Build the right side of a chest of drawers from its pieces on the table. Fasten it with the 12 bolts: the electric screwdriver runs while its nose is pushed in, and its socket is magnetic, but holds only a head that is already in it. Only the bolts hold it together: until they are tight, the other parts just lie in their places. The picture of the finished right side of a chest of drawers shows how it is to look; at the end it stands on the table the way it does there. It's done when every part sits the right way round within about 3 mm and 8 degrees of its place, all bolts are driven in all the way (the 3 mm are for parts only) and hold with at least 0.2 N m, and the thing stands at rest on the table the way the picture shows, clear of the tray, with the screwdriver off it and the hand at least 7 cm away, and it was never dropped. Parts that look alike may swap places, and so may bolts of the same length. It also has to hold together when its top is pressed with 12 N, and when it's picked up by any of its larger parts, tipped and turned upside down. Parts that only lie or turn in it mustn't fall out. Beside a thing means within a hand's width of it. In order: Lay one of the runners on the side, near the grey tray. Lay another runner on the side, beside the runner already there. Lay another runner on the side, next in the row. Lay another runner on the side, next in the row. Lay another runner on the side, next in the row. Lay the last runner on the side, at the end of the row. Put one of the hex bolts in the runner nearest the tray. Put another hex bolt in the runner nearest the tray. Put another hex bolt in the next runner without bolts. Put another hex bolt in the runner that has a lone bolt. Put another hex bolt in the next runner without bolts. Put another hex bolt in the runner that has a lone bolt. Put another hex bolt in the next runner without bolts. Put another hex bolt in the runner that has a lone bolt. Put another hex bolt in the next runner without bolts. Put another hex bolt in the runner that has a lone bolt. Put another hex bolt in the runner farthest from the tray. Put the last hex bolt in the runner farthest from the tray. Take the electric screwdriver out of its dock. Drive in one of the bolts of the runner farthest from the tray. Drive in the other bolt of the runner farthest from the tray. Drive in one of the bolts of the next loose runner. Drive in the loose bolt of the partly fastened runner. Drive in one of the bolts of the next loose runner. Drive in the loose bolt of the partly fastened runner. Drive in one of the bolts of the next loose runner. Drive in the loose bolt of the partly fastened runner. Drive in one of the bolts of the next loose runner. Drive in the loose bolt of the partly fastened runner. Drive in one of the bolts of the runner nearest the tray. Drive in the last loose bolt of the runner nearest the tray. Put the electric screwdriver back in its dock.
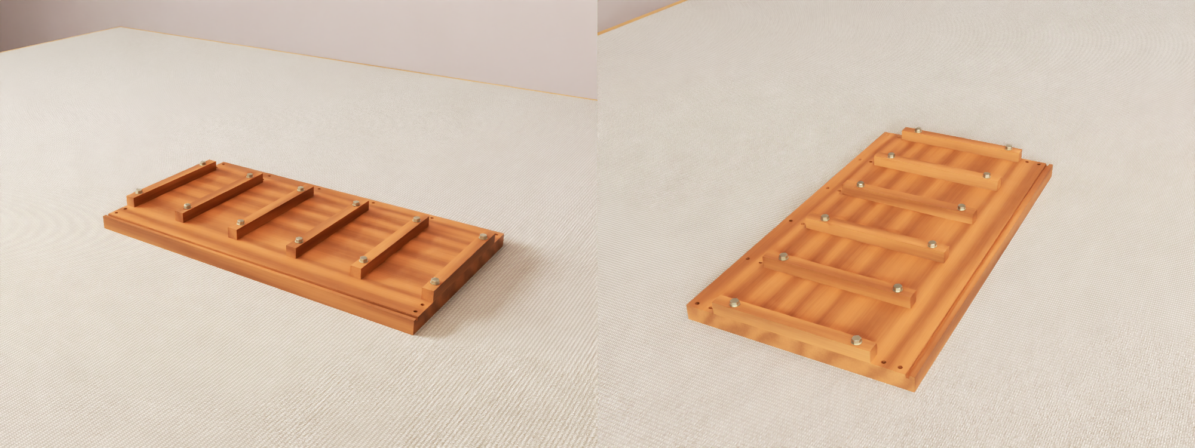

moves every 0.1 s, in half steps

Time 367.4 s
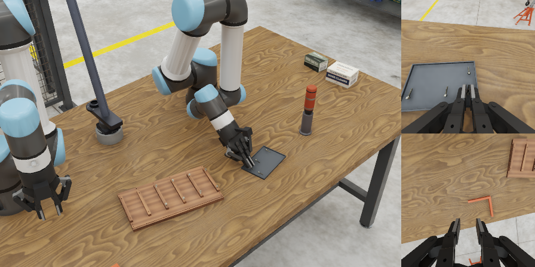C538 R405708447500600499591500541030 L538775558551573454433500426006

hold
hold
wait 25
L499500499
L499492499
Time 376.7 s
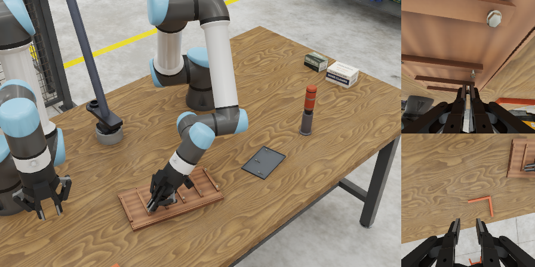C538 R405708447500600499591500541030 L457771507443578474550508414006

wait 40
L501500499
L500502497
hold
L500500500500500500508
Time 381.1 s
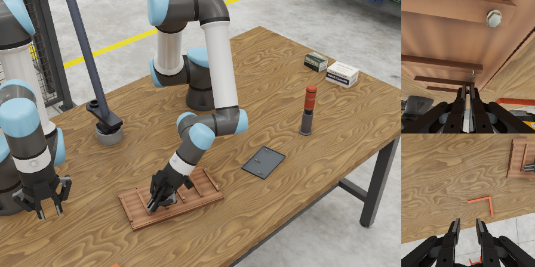C538 R405708447500600499591500541030 L457771507443578474550508414006

L500500500
hold
hold
L500498500
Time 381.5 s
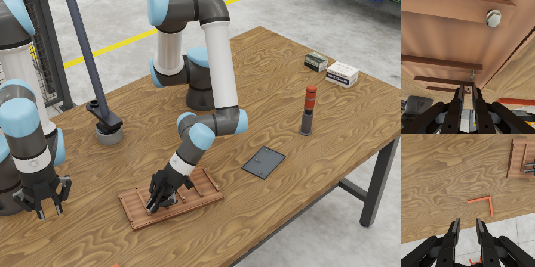C538 R405708447500600499591500541030 L457771507443578474550508414014

L500488500
L503474500
L511456503501500499500
L524442510504498496500
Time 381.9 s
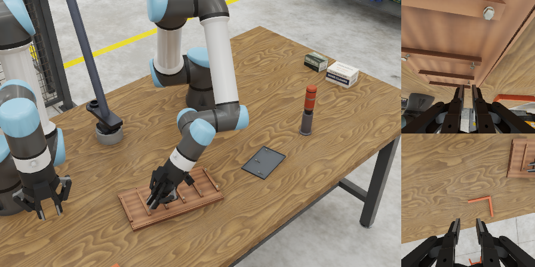C538 R405708447500600499591500541030 L458766507443578475550508414014

L545442526506494492500
L566450541510492487504
L578466553511492486500
L582478560510494484506
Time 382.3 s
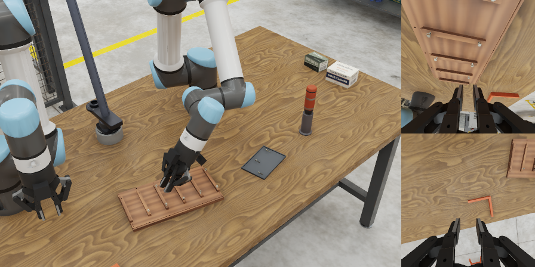C538 R405708447500600499591500541030 L471755515451584476555509417019

L583488561510494487500
L589490558510494487507
L590496560510494487500
L589498564510494487506
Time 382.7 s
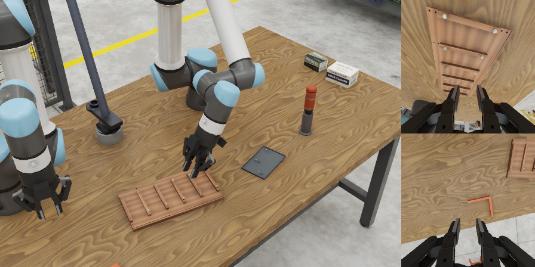C538 R405708447500600499591500541030 L490753528460589479560508420032

L587502563510494487500
L587504560510494487506
L590506560510492487500
L590504557510492487506
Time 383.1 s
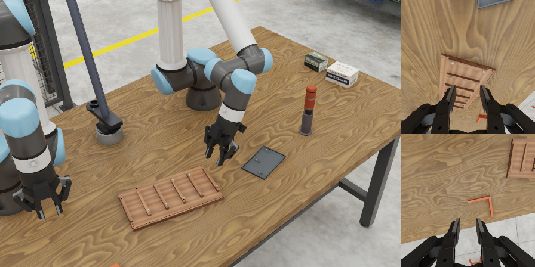C538 R405708447500600499591500541030 L509753542469593482565507424044

L586504558511494486500
L583504558510494484507
L583506558510494487500
L582506557510494487500
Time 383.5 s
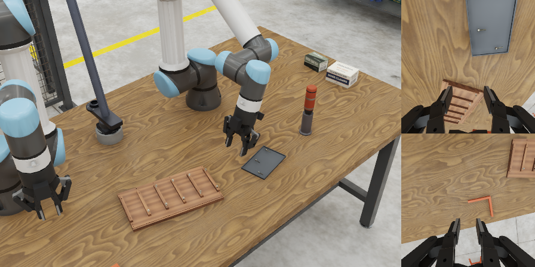C538 R405708447500600499591500541030 L527754555478597487569506428058

L585510557510494487503
L589514558510492487500
L589514558509492486500
L589514561510494484500
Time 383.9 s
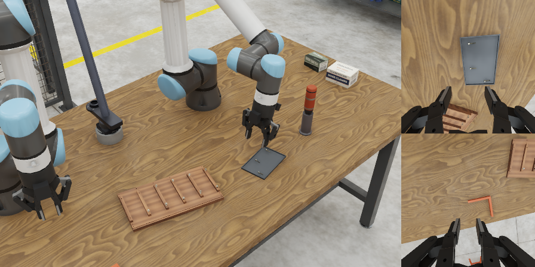C538 R405708447500600499591500541030 L546756568487599492573504432061

L586522558510492484500
L580536556511492486500
L568552548511492486500
L551560534509494489500
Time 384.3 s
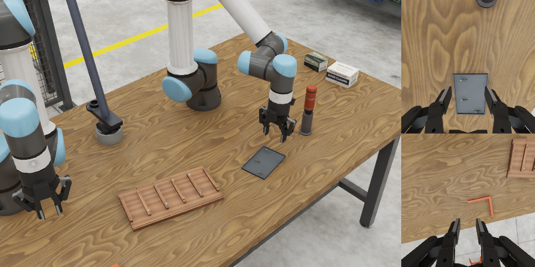C538 R405708447500600499591500541030 L563764579496600498577502437061

L527554519506498492500
L510548507
L503538500500500497500
L500532500
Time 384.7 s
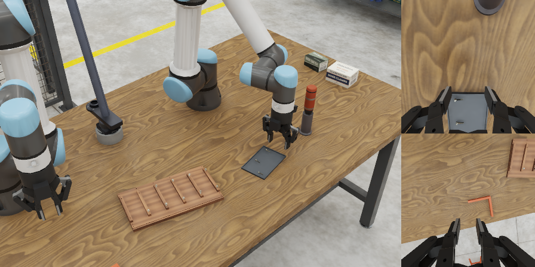C538 R405708447500600499591500541030 L566774582499600501578501437061

L500524500
L500516500
hold
hold
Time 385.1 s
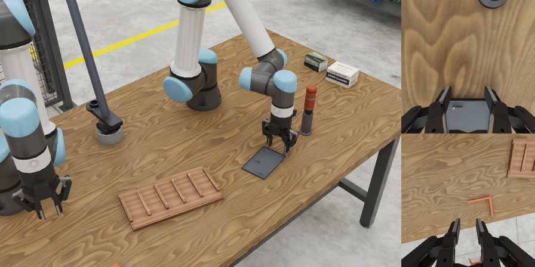C538 R405708447500600499591500541030 L566778582499600501578501437061

hold
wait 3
L497500497
L493500493
L493500490
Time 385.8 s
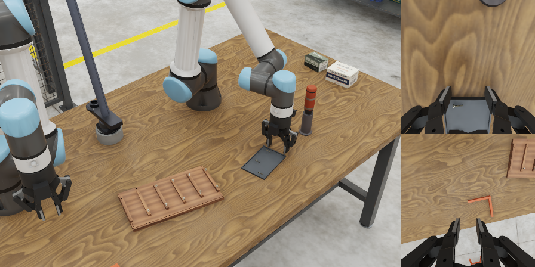C538 R405708447500600499591500541030 L566778581500600501578501437061

L493500490
L494500491
L492500489
L490500487
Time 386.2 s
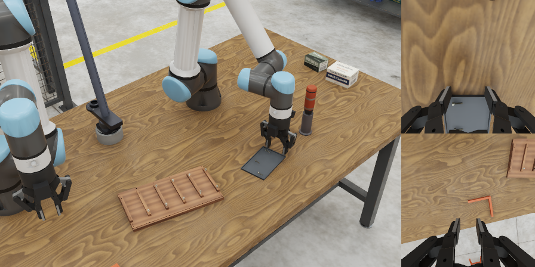C538 R405708447500600499591500541030 L565778580500600501578501438061

L489502486
L487502487
L486502489
L489500489
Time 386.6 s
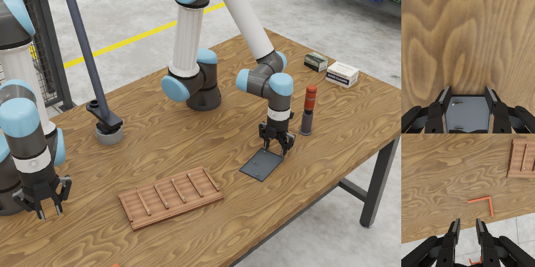C538 R405708447500600499591500541030 L563777578500600501578501437061

L489500489
L489502489
L489504489
L487504487
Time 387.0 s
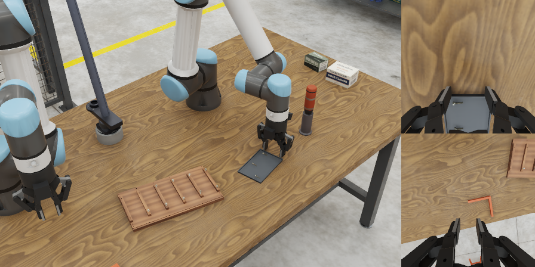C538 R405708447500600499591500541030 L561777576501600501578500438061

L487504487
L490504490
L490504490
L489504489
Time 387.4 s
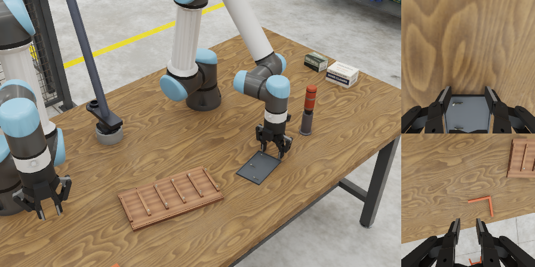C538 R405708447500600499591500541030 L560777574500600501578500438061

L487502487
L487502487
L490502487
L490502487
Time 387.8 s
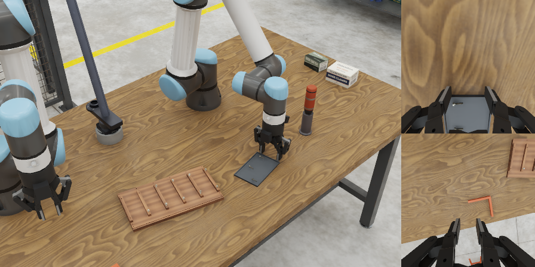C538 R405708447500600499591500541030 L558778572500600501578500438061

L490500487
L490500487
L492502489
L492500491
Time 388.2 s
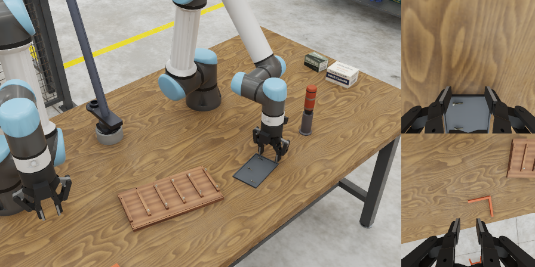C538 R405708447500600499591500541030 L557777570501600501578500438061

L494502494
hold
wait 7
L499500499
L500492503
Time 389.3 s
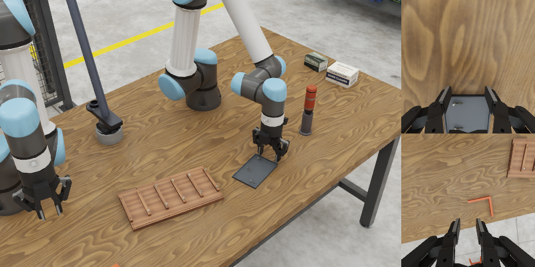C538 R405708447500600499591500541030 L557777570500600501578500437061

L504480507
L508468511500508494500
L510462513501520487496
L501466510504532482500
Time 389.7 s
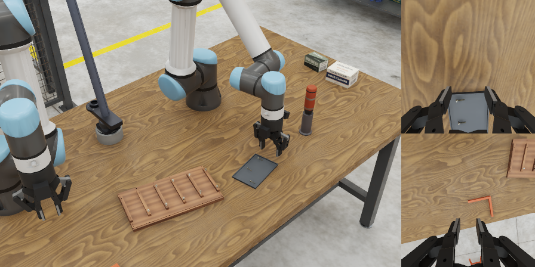C538 R405708447500600499591500541030 L558771572505600501573497432056

L491474506506542475489
L486482500506548472500
L483486497506550469490
L482490496506548469500
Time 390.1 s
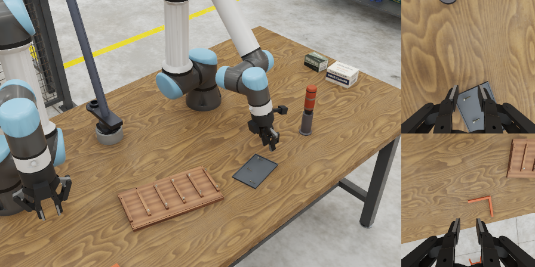C538 R405708447500600499591500541030 L555767572525597499544488411033

L482492496506548472489
L482494496506548472500
L482494496504548470494
L482496496504548470500
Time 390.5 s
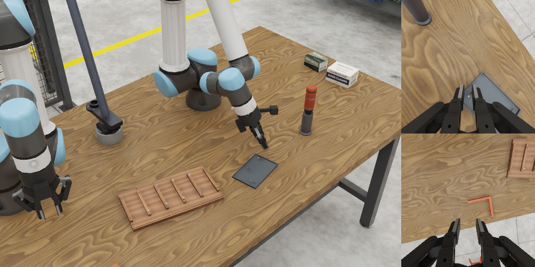C538 R405708447500600499591500541030 L551765571544589491506487401014

L482500496504548470500
L483506494504548470500
L483508494506548472500
L487514496506542475500
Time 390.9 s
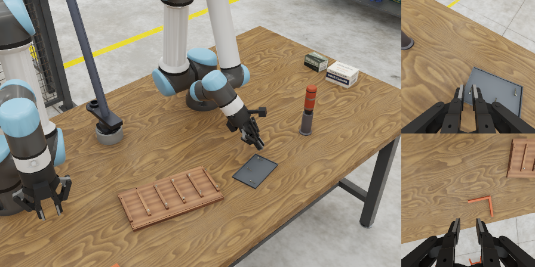C538 R405708447500600499591500541030 L547765570556579476467494406014

L492520497503536477500
L494524497500524486500
L497524497500510494500
L500516497
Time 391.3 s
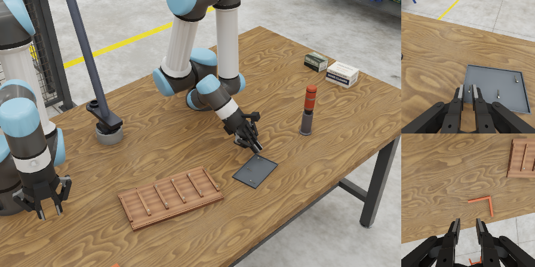C538 R405708447500600499591500541030 L546769570559573467450500413014

hold
L500502500
hold
hold
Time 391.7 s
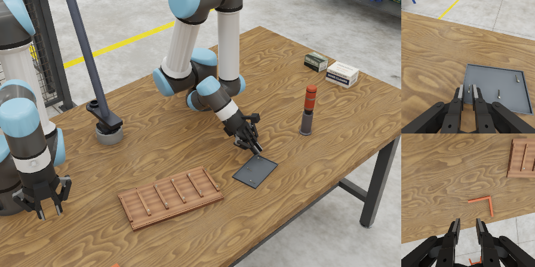C538 R405708447500600499591500541030 L546770570559573466450500413014

hold
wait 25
L500502500500502500497
L503510497500504500500
L506518494500506500500
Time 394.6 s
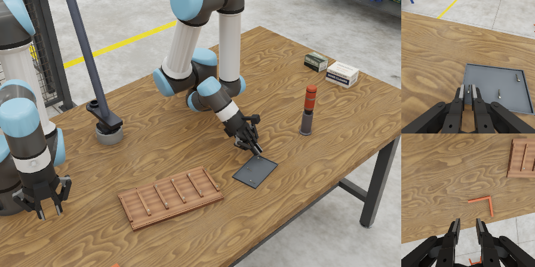C538 R405708447500600499591500541030 L546771569558573465449500414011

L507522493499506499500
L506518494499504499500
L500512494500502500500
L497508494500502500503
